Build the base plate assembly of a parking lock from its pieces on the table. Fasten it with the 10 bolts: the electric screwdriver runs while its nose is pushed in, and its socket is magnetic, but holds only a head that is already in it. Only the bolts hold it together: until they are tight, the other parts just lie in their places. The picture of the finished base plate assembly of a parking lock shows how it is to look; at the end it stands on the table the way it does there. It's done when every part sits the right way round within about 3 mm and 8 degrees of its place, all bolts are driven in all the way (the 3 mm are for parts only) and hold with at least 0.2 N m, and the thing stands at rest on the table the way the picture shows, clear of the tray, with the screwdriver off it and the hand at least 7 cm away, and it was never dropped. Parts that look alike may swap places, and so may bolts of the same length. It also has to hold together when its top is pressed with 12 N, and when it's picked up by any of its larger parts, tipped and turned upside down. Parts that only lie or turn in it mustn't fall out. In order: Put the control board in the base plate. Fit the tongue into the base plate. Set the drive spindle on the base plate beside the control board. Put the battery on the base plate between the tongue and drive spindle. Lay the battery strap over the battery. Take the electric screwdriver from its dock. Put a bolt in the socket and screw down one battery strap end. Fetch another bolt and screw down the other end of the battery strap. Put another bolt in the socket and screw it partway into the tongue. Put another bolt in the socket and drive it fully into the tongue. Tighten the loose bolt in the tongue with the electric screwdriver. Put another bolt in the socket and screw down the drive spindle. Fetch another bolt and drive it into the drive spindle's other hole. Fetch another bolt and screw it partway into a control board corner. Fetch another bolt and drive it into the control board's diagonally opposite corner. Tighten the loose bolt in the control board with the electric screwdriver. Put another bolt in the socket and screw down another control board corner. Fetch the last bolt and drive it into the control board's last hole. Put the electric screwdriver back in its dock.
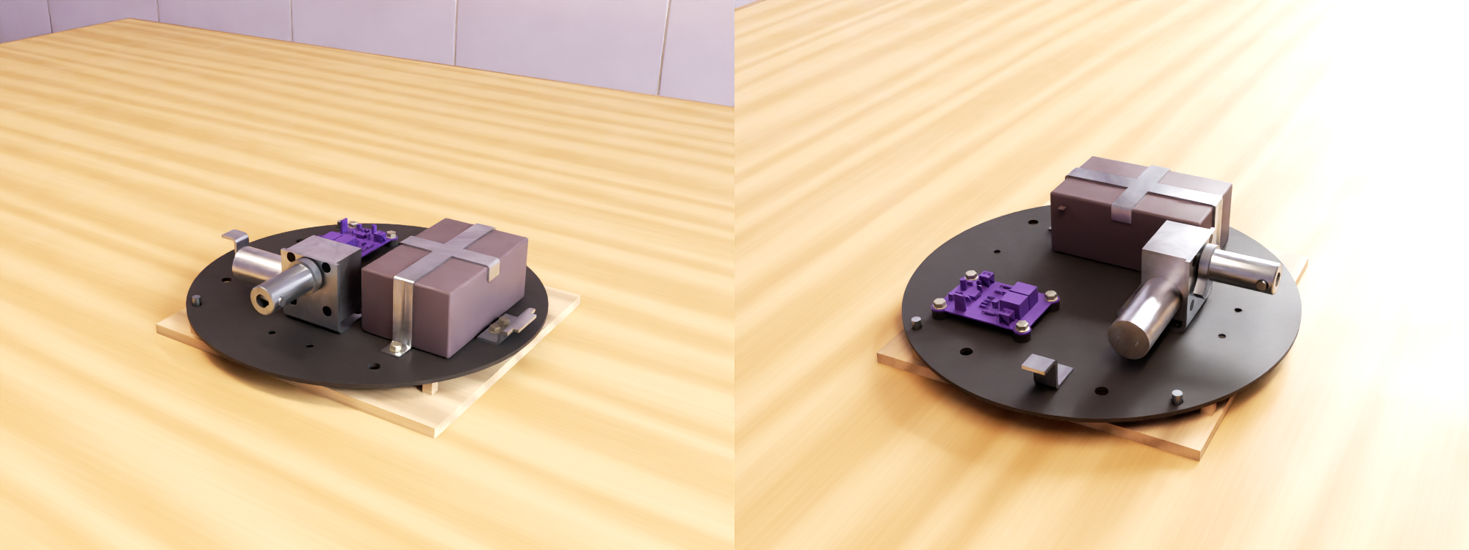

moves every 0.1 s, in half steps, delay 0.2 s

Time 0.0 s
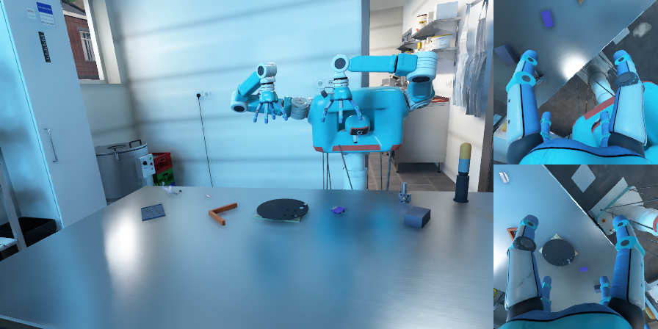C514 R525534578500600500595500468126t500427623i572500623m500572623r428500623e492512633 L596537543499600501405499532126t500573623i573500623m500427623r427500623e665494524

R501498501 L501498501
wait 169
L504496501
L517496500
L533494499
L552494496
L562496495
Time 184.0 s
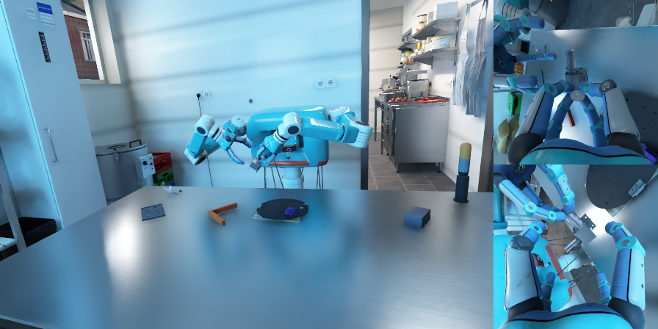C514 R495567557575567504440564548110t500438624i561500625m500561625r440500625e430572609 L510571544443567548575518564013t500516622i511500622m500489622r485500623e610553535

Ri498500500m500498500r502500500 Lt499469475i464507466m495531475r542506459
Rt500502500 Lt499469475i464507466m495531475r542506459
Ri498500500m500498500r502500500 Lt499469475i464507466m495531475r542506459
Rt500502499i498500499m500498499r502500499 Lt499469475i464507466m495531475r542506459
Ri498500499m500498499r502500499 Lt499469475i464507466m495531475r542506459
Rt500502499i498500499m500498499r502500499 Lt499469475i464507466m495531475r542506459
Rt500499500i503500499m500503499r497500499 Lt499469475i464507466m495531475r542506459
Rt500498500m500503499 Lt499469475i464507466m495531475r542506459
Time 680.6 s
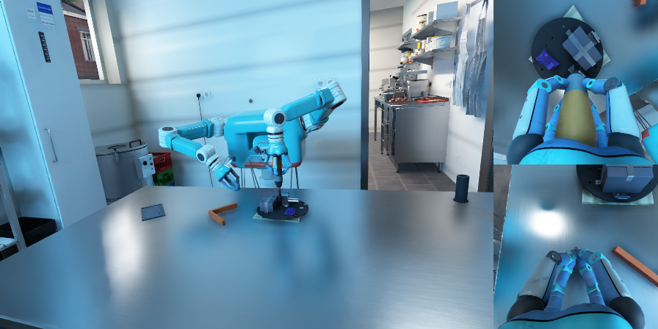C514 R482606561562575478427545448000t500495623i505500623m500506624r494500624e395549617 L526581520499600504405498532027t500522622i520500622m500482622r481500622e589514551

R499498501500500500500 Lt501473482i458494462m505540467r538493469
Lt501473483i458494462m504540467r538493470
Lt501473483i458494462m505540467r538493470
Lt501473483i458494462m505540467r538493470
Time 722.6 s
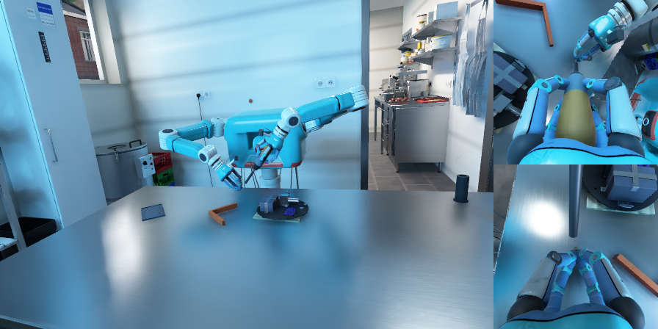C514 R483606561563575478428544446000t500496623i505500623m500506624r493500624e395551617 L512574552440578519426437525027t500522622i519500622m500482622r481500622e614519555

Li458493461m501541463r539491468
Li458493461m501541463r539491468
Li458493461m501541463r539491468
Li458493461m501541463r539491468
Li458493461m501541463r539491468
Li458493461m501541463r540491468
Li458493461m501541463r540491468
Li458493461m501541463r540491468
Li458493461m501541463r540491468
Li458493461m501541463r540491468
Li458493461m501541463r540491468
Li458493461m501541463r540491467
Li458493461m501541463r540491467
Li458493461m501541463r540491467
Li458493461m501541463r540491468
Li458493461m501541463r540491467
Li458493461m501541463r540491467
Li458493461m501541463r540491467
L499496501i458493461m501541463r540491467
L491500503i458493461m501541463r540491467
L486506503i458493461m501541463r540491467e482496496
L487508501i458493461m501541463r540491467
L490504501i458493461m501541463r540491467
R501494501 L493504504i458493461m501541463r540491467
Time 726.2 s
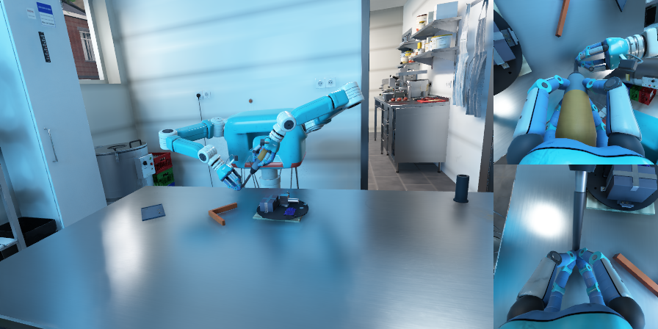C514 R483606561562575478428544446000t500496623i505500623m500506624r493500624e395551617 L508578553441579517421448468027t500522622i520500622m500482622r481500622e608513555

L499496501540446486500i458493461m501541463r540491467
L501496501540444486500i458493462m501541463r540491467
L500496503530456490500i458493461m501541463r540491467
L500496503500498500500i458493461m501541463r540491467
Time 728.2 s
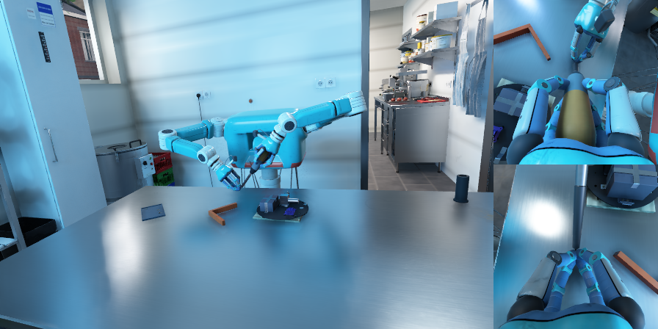C514 R481608562563575478428544446000t500496623i504500623m500506624r493500624e394552619 L508577552440578520456447573027t500522622i519500622m500482622r481500622e611525552

R474504511 Li458493461m501541463r540491467
R473500512 Li458493461m501541463r540491467
R476498510 Li458493461m501541463r540491467
R487498507 Li458493461m501541463r540491467
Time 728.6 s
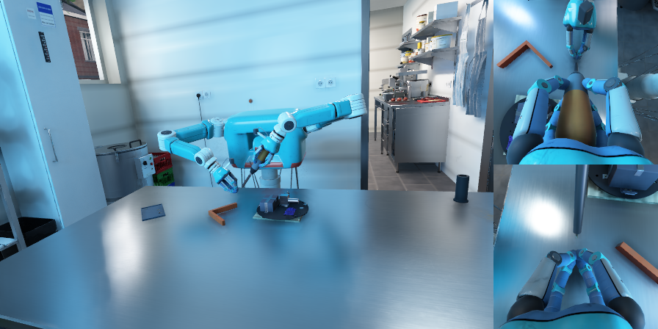C514 R477610564563575478428544446000t500496623i504500623m500506624r493500624e391553623 L508578552441578521464452580027t500522622i519500622m500482622r481500622e611526551

Li458493461m501541463r540491467
Li458493461m501541463r540491467
Li458493461m501541463r540491467
Li458493461m501541463r540491467
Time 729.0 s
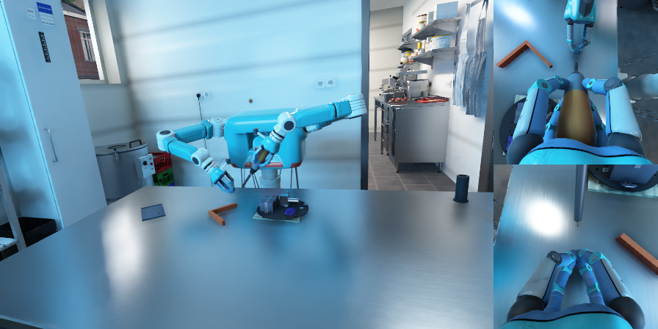C514 R474610565563575478428544446000t500496623i504500623m500506624r493500624e390553624 L508578552441578521464452580027t500522622i519500622m500482622r481500622e611526551

Li458493461m501541463r540491467
Li458493461m501541463r540491467
Li458493461m501541463r540491467
Li458493461m501541463r540491467
Li458493461m501541463r540491467
Li458493462m501541463r540491467
Li458493462m501541463r540491467
Li458493462m501541463r540491467
Li458493462m501541463r540491467
Li458493462m501541463r540491467
Li458493462m501541463r540491467
Li458493462m501541463r540491467
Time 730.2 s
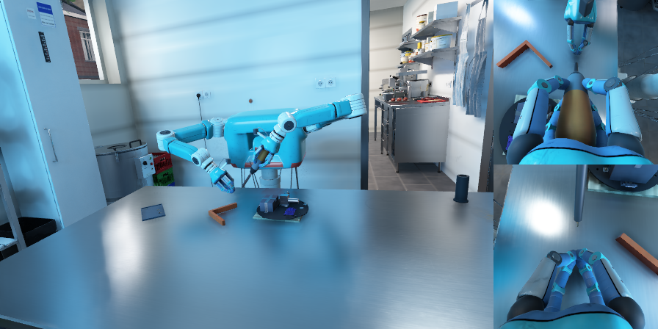C514 R474610565563575478428544446000t500496623i504500623m500506624r493500624e390553624 L508578552441578521464452580027t500522622i519500622m500482622r481500622e611526551

Li458493462m501541463r540491467
Li458493462m501541463r540491467
Li458493462m501541463r540491467
Li458493462m501541463r540491467
Li458493462m501541463r540491467
Li458493462m501541463r540491467
Li458493462m501541463r540491467
Li458493462m501541463r540491467
Li458493462m501541463r540491467
Li458493462m501541463r540491467
Li458493462m501541463r540491467
Li458493462m501541463r540491467
R499496501i481500487m500479486 L501494501i458493462m501541463r540491467
R486492503503502500500t500508494i487500491m500485490r515500490e494488506 L510484496i458493462m501541463r540491467
R472488503508508500500t500498498i500500497m500498496r502500496 L516474485500496497500i458493462m501541463r540491467e508482509
R455488497523526500500t500490500i509500500m500507499r493500499 L517464463502488487500i458493462m501541463r540491467
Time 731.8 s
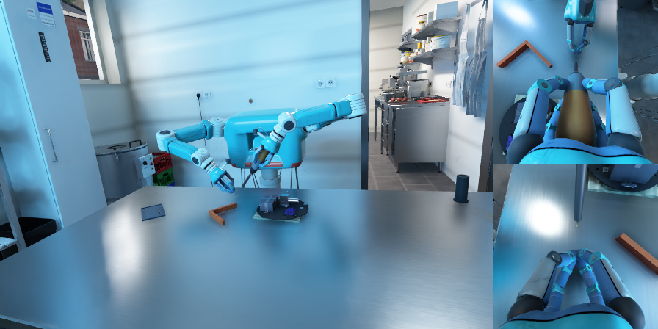C514 R473610565562575478428544447000t500496623i505500623m500507624r493500624e389552625 L509577551441578521464452580027t500522622i519500622m500482622r481500622e612526552

R438492491537544500500i510500501m500508500r493500500 L519460442500480477500i458493462m501541463r540491467
R427496485545556500500 L521460427500474472500i458493462m501541463r540491467
R420494481551562501500t500497501i504500501r496500501 L521460418500470469500i458493462m501541463r540491467
R417492481551564501500 L524464415500468469500i458493462m501541463r540491467
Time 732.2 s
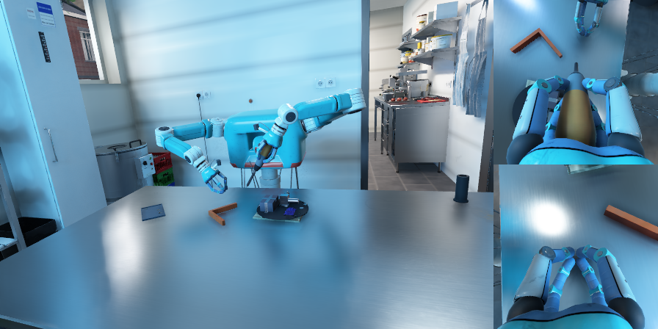C514 R460609562556580480417553483013t500486622i513500623m500513623r487500623e387547628 L513570539451586514447458573027t500522622i519500622m500482622r481500622e609519553

R415492482549566502500 L524472413500468466500i458493462m501541463r540491467
R417494484548568503500 L524484410500468466500i458493462m501541463r540491467
R414494484545570503500 L519492408500468466500i458493462m501541463r540491467
R412494485542570506500 L521496407500468466500i458493462m501541463r540491467
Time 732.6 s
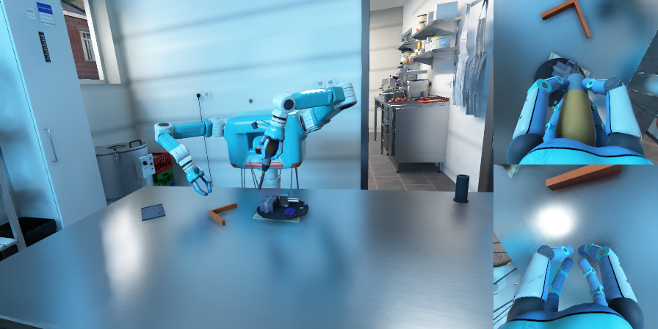C514 R441608558547587487424547544016t500485623i514500623m500515623r485500623e387542628 L519565519472596505422474557027t500522622i519500622m500482622r481500622e597515552

R414492484541572507500 L522498411500468466500i458493462m501541462r540491467
R417494484540574509500e514478480 L521512429499474470500i458493462m501541462r540491467
R418494482538574510500 L515524449499480479500i458493462m501541462r540491467
R421494482534574512500 L512534475499490487500i458493462m501541462r540491467
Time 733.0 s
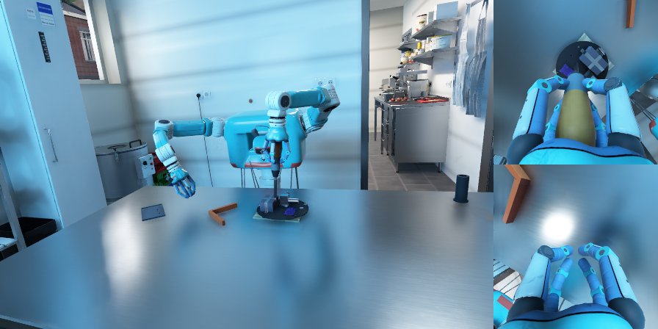C514 R422607553536593493460522589016t500485623i514500623m500515623r485500623e389538626 L524566500495600503407494537027t500522622i519500622m500482622r481500622e578516550

R421498482532576513500 L509542494i458493462m501541463r540491467
R420494481531576514500 L504528501i458493462m501541463r540491467
R422496484528574514500 L504518504i458493462m501541462r540491467
R436504487523562512500 L501508504i458493462m501541462r540491467
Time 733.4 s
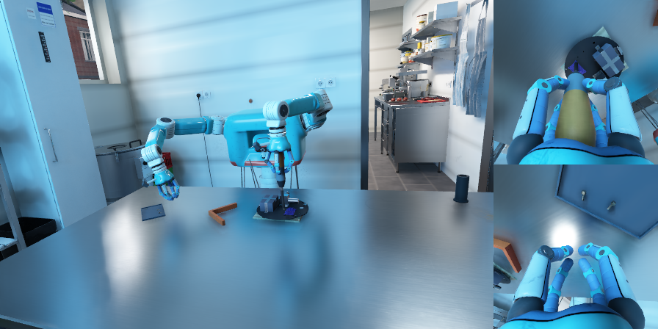C514 R403607549525597500516496599016t500485623i514500623m500515623r485500623e393537620 L526575497501600503406500533027t500522622i519500622m500482622r481500622e575520549

R455512491517544509500 Li458493462m501541462r540491467
R475518497510524507500 Li458493462m501541462r540491467
R489518500503510503500 Li458493462m501541462r540491467
R497510503 Li458493462m501541462r540491467
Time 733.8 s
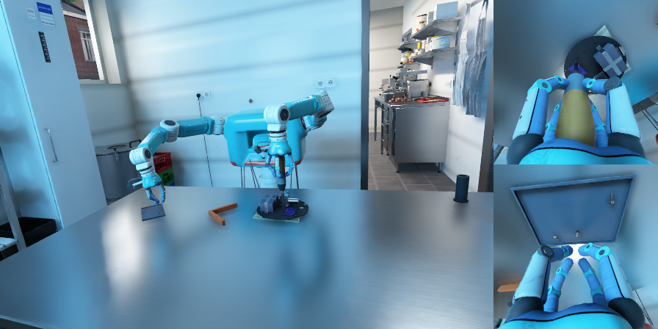C514 R392611546519598505550486585016t500485623i514500623m500515623r485500623e399541613 L526576497501600502406500533027t500522622i519500622m500482622r481500622e576521549

R500502503 Li458493462m501541462r540491467
Li458493462m501541462r540491467
Li458493462m501541462r540491467
Li458493462m501541462r540491467
Li458493462m501541462r540491467
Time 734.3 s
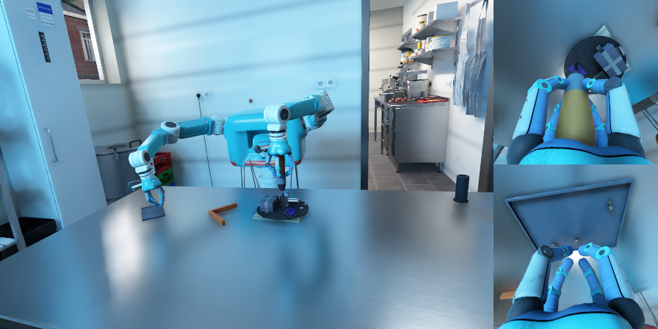C514 R392612546519598505550486585016t500485623i514500623m500515623r485500623e399542613 L526576497501600502406500533027t500522622i519500622m500482622r481500622e576521549

Li458493462m501541462r540491467
Li458493462m501541462r540491467
Li458493462m501541462r540491467
Li458493462m501541462r540491467
Li458493462m501541462r540491467
Li458493462m501541462r540491467
Li458493462m501541462r540491467
Li458493462m501541462r540491467
Li458493462m501541462r540491467
Li458493462m501541462r540491467
Li458493462m501541462r540491467
Li458493462m501541462r540491467
Li458493462m501541462r540491467
Li458493462m501541462r540491467
Li458493462m501541462r540491467
Li458493462m501541462r540491467
Li458493462m501541462r540491467
R500502503500502500500 L503496503i458493462m501541462r540491467
R501508504501504501500 L503498503i458493462m501541462r540492467
R503512506500504500500 L501498501i458493462m501541462r540492467
R503514503 L501498501i458493462m501541462r540492467
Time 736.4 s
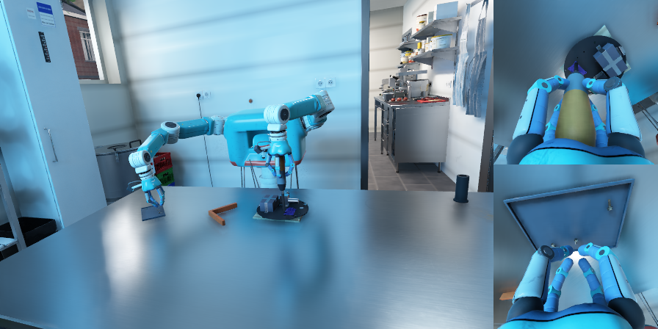C514 R392614547519598505552486584016t500485623i514500623m500515623r485500623e399542613 L526577497501600502406500533027t500522622i519500622m500482622r481500622e576521549

R501512501 L500498503i458493462m501541462r540492467
R501510501 L501498501i458493462m501541462r540492467
R501508501 L501498501i458493462m501541462r540492467
R501508501 L500498503i458493462m501541462r540492467
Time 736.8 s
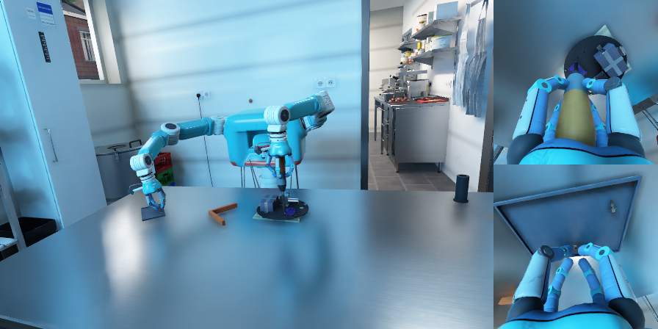C514 R392616547519598505552486584016t500485623i514500623m500515623r485500623e399544613 L526577497501600502406500533027t500522622i519500622m500482622r481500622e576521548

L500498503i458493462m501541462r540492467
L500498503i458493462m501541462r540492467
Ri501500500 Li458493462m501541462r540492467
Li458493462m501541462r540492467
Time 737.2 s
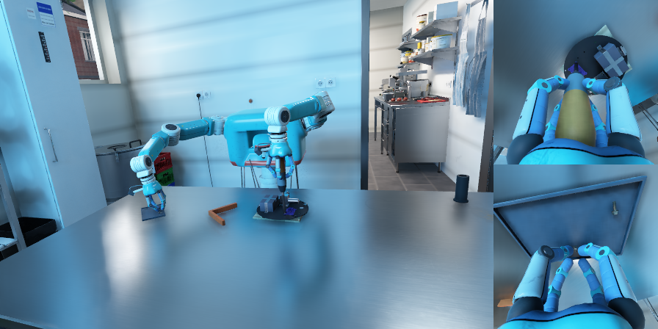C514 R392617547519598504552486584016t500486623i514500623m500515623r485500623e399545613 L526578497501600502406500533027t500522622i519500622m500482622r481500622e576522548

Li458493462m501541462r540492467
Li458493462m501541462r540492467
Rt500499501 Li458493462m501541462r540492467
Li458493462m501541462r540492467
Li458493462m501541462r540492467
Rt500498501 Li458493462m501541462r540492467
Li458493462m501541462r540492467
Li458493462m501541462r540492467
Li458493462m501541462r540492467
Rt500497501 Li458493462m501541462r540492467
Li458493462m501541462r540492467
Li458493462m501541462r540492467
Li458493462m501541462r540492467
Rt500497501 Li458493462m501541462r540492467
Li458493462m501541462r540492467
Li458493462m501541462r540492467
Rt500497501 Li458493462m501541462r540492467
Li458493462m501541462r540492467
Li458493462m501541462r540492467
Li458493462m501541462r540492467
Li458493462m501541462r540492467
Rt500497502 Li458493462m501541462r540492467
Li458493463r540492467
Li458493463r540492467
Li458493462m501541462r540492467
Li458493462m501541462r540492467
Li458493463r540492467
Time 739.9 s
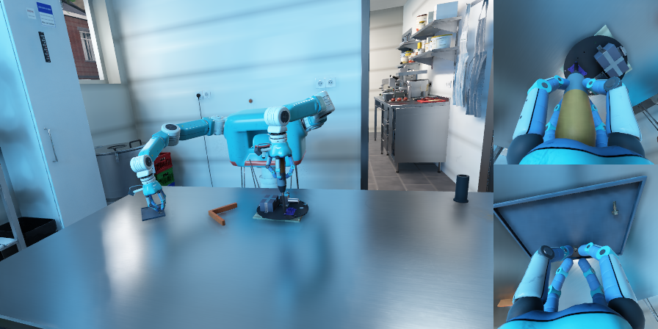C514 R392617547519598504552486584016t500485623i515500623m500515623r485500623e399545613 L526578497501600502406500533027t500522622i519500622m500482622r481500622e576522548

Li458493463r540492467
Li458493463r540492467
Rt500496502 Li458493462m501541462r540492466
Li458493462m501541462r540492466
Rt500496501 Li458493463r540492467
Li458493463r540492467
L497494503i458493463r540492467
Li458493463r540492467
Rt500496502 L500496503i458493463r540492467
L501500501i458493463r540492467
L503500500i458493463r540492467
L501498501i458493463m501541463r540492467
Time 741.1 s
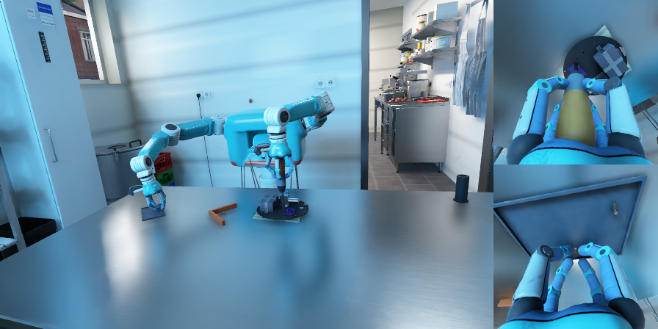C514 R392617547519598504552486584016t500485623i515500623m500515623r485500623e399545613 L526579497500600502406500533027t500522622i519500622m500482622r481500622e576522548

Li458493462m501541463r540492467
Li458493463r540492467
Rt500497502 Li458493463r540492467
Li458493463r540492467
Li458493463r540492467
Li458493463r540492467
Li458493463r540492467
R500502503501500501500 Li458493463r540492467
Rt500496501 Li458493463r540492467
Li458493463r540492467
